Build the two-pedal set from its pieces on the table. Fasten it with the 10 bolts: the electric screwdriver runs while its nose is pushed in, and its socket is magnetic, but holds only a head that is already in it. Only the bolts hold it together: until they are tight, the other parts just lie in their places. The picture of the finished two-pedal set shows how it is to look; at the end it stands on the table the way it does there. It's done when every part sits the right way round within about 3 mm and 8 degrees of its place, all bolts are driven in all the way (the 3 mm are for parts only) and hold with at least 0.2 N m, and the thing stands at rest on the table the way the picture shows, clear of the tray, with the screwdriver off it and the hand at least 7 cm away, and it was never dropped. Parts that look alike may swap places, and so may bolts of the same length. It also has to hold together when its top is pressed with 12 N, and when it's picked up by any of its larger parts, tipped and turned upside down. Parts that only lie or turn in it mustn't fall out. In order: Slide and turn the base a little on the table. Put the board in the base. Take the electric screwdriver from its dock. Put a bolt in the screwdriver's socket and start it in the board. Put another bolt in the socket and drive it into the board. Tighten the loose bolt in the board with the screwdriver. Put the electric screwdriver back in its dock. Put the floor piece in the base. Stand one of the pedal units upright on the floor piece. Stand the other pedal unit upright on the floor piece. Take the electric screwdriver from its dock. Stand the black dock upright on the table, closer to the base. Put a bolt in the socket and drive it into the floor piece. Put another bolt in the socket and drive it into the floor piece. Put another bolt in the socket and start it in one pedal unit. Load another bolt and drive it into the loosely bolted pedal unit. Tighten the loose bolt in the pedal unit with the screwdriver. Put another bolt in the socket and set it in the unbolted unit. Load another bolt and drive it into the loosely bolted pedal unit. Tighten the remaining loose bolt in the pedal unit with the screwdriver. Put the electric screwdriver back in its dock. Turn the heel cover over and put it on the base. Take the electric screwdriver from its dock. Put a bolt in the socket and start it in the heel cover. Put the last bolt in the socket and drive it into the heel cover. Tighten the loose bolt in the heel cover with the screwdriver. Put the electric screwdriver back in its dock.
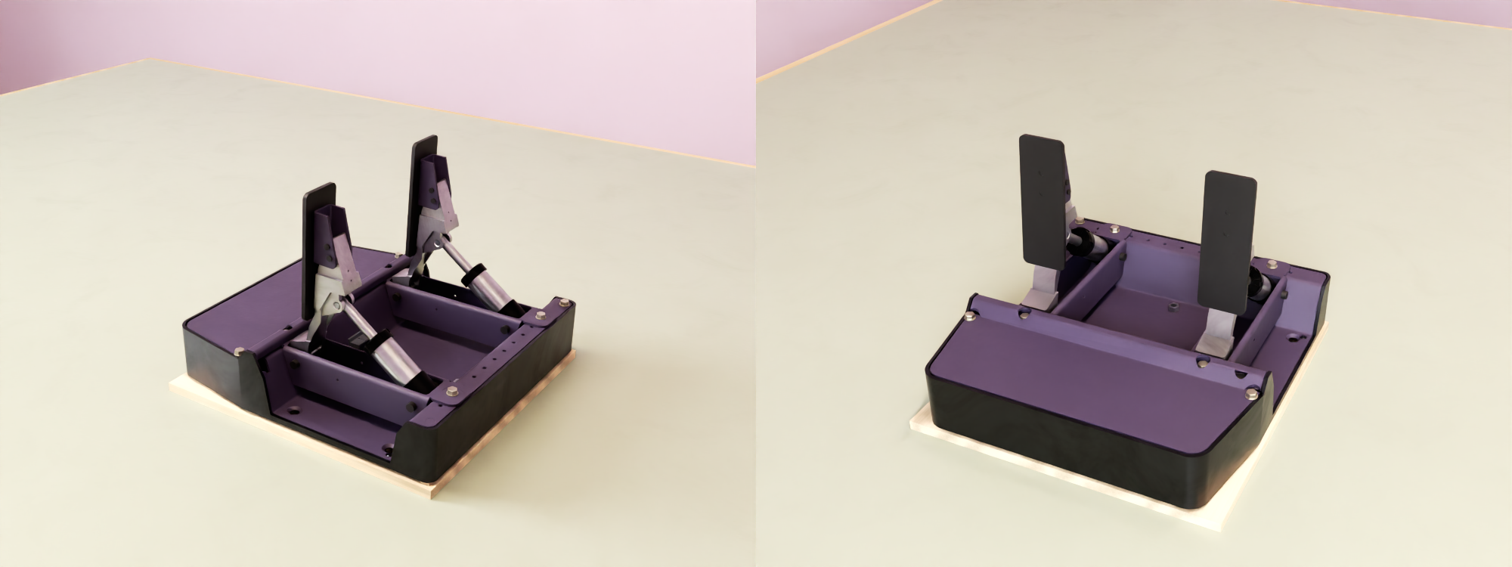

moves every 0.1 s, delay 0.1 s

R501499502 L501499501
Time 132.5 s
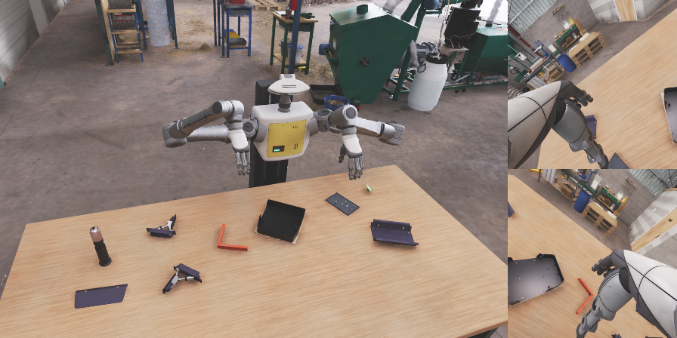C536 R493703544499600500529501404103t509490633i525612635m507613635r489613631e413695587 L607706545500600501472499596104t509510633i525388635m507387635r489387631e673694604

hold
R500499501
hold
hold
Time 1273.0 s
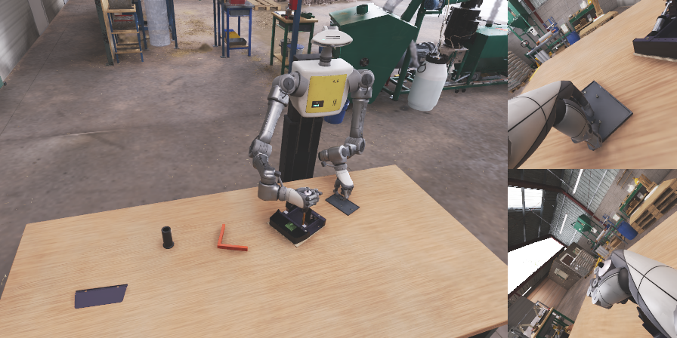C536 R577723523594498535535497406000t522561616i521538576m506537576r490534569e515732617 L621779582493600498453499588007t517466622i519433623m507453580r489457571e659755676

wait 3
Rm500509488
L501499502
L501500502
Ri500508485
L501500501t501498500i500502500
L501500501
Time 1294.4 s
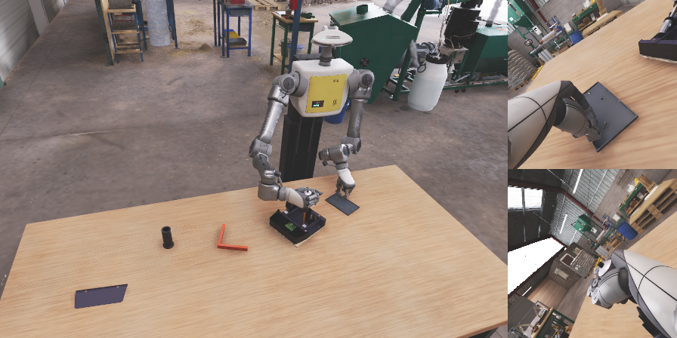C536 R577723523594498535535497406000t522561616i521538576m506537576r490534569e515732617 L622777582493600497450499587000t519455622i520443623m507451568r488453561e655756678

R501492502 L500490497499503496500e515495485
R502484503 L499488495499506494500
R502472504500499501500 L499486491498509491500
R502460504 L498485490497511489500
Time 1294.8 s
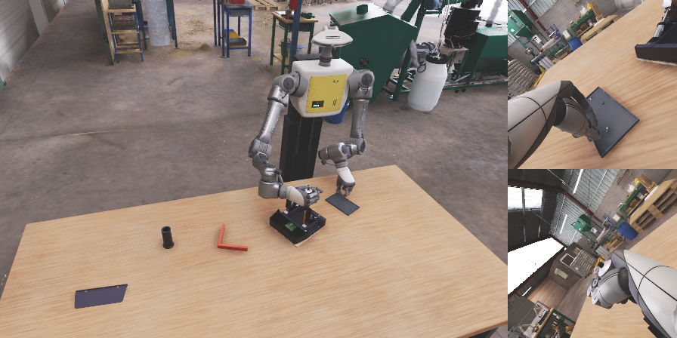C536 R578719523593498535535497407000t522561616i521538576m506537576r490534569e514732617 L622773580500600496456504590000t519455622i520443623m507451568r488453561e659754673

R503450504499499501500 L498486489497512487500
R505444504 L498487488497513486500
R506442504499499501500 L498488488497513487500
R507442504500498500500e493478484 L499489489497512487500e513488482
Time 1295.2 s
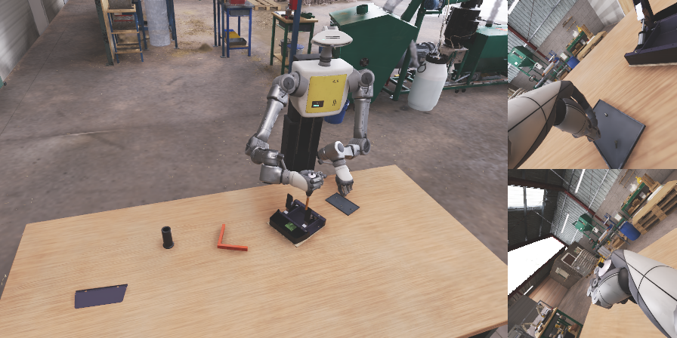C536 R579699524593499537537497407000t522561616i521538576m506537576r490534569e511727614 L621767574518598489475515596000t519455622i520443623m507451568r488453561e663751666

R506441504 L499489489497512486500
R505441502499499500500 L499488489497512486500
R504442502499499501500 L498488489497512487500
R504442503 L499488489497512486500
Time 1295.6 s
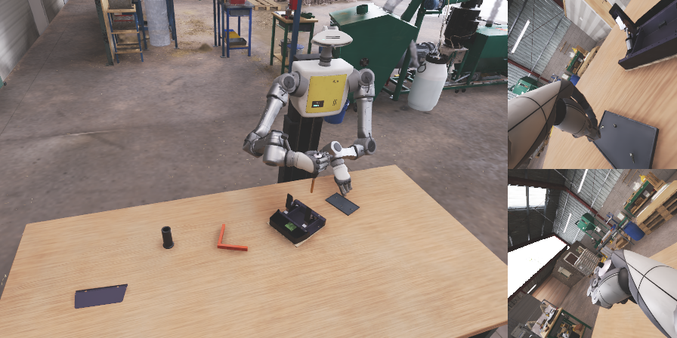C536 R581675525592499539539497408000t522561616i521538576m506537576r490534569e508718608 L621763568535592480496523597000t519455622i520443623m507451568r488453561e667746659

R505444505499499500500 L500488488497512486500
R508448507499498500500 L499488488497511486500
R515456510500496501500 L499488488497511486500
R525466514500494501500 L498488488497511486500
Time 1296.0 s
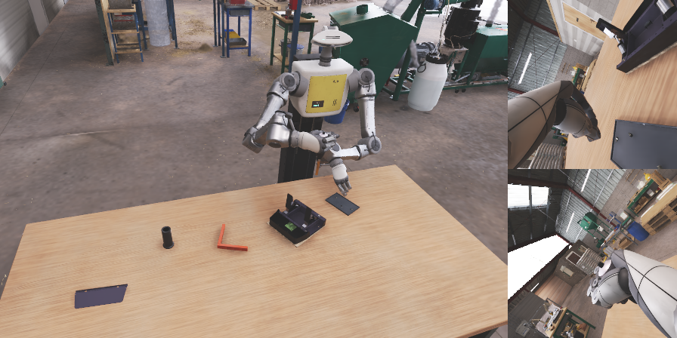C536 R585651527591499542542497409000t522561616i521538576m506537576r490534569e508704599 L621757562551580467520526594000t519455622i520443623m507451568r488453561e672740651

R536480519499491500500 L499489489497511486500
R545491523499489500500 L499489489497511485500e510484484
R549496526499488500500 L500489489497511485500
R548497526499488501500 L500489489497510486500
